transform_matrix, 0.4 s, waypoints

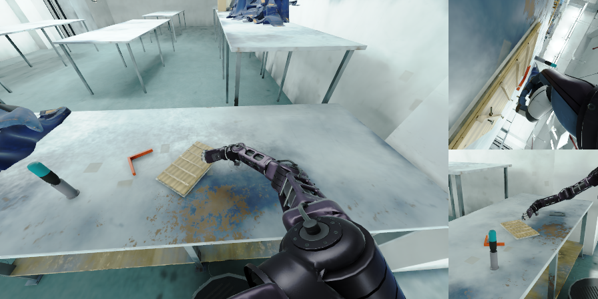R 625 -274 58, 91 3 -42, -6 100 -5, 0, tips 15 33 90, 16 43 92, 6 36 60, -9 34 54, -18 33 48. Base. Head -34 44. Camera 119 -49 635, 59 -40 -70, -56 -83 0
matrix: -0.419 -0.056 0.906 0.625 -0.073 0.997 0.028 -0.274 -0.905 -0.054 -0.422 0.058; gripper: 0.000; thumb: 0.015 0.033 0.090; index: 0.016 0.043 0.092; middle: 0.006 0.036 0.060; ring: -0.009 0.034 0.054; little: -0.018 0.033 0.048
base: 0.000 0.000 0.000
head: -0.594 0.776

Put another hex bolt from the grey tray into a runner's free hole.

matrix: -0.412 -0.057 0.909 0.624 -0.086 0.996 0.023 -0.272 -0.907 -0.068 -0.416 0.040; thumb: 0.015 0.034 0.089; index: 0.016 0.042 0.091; middle: 0.005 0.036 0.060; little: -0.018 0.033 0.049
